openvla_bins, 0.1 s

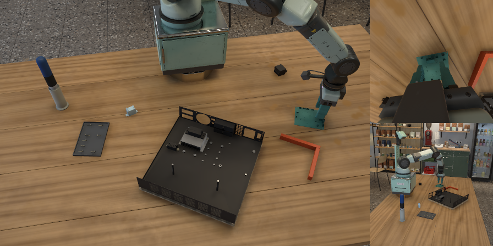R 480 -45 1132, 2 64 77, -26 74 -62, 41. Camera 892, -2 -64 -76

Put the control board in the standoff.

128 129 129 128 127 127 96
